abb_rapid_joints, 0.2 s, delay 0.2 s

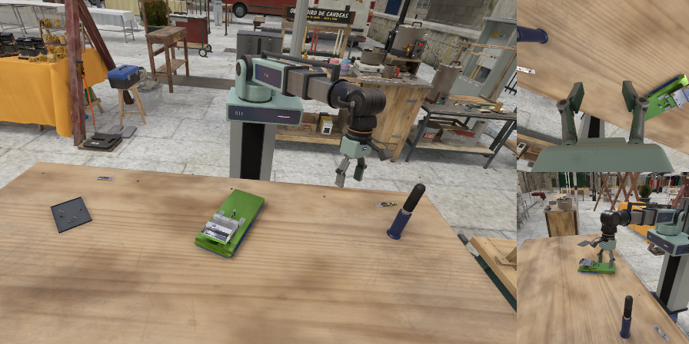R joints -26 97 90 90 0 -89 -4, 644 294 247, 11 5 -99, 51 -86 1, 65. Torso joints 670. Base. Camera 1270 -1 686, -82 3 -57, -1 100 8
MoveAbsJ [-26.5,96.5,89.9,89.9,-0.2,-89.4,-4.3], vmax, fine, tool0;
g_MoveTo 64.5;
Set_torso [670.0];
Set_base [0.0,0.0,0.0];

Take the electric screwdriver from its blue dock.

MoveAbsJ [-35.3,96.8,127.2,127.1,-0.4,-93.5,-3.1], vmax, fine, tool0;
